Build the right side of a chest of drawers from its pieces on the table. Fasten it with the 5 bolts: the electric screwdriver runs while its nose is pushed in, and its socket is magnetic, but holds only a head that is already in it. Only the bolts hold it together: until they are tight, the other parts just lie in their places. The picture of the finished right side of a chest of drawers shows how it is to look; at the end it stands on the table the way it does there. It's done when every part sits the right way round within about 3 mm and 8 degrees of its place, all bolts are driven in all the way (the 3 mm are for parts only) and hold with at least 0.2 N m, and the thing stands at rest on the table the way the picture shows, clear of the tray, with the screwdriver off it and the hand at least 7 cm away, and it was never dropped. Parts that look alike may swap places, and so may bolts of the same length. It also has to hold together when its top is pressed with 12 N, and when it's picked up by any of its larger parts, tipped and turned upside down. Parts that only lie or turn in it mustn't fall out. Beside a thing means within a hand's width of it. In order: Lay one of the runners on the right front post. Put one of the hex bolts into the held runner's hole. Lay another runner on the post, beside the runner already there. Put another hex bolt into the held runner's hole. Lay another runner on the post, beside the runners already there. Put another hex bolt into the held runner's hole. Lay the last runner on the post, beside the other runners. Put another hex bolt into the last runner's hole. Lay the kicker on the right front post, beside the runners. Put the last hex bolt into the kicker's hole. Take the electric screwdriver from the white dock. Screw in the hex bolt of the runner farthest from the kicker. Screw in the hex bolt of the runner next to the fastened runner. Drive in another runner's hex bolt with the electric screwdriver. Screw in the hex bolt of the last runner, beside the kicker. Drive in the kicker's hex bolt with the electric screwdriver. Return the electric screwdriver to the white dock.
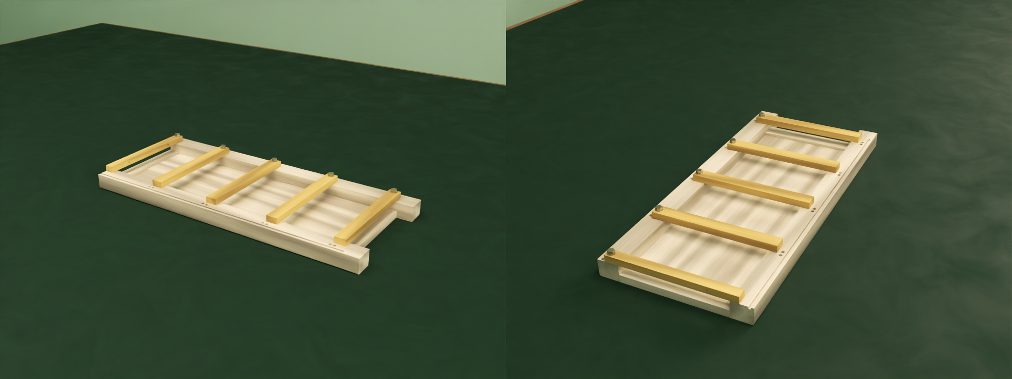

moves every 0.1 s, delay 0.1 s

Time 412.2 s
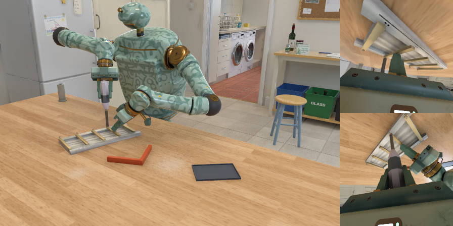C520 R431591552504585448600499506033e370534621 L440624544438574525463501407000e543596546

R499505501
hold
R500504500
hold
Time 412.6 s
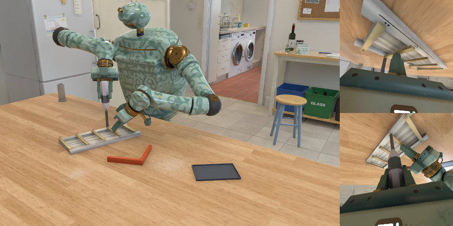C520 R431592552504585447600499506033e369534621 L440624544438574525463500407000e543596546

hold
hold
hold
hold
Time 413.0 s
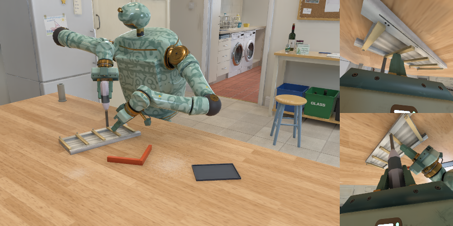C520 R431592552504585448600499506033e370534621 L440624544438574525463501407000e543596546

hold
hold
R499504500
hold
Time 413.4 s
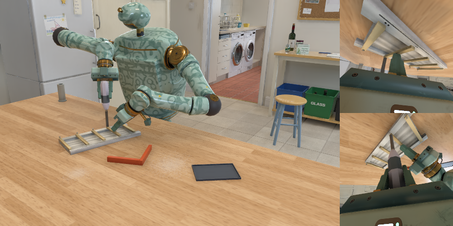C520 R431592552504585448600499507033e370534621 L440624544438574525463501407000e543596546

R499504500501501501500
hold
hold
R499505500
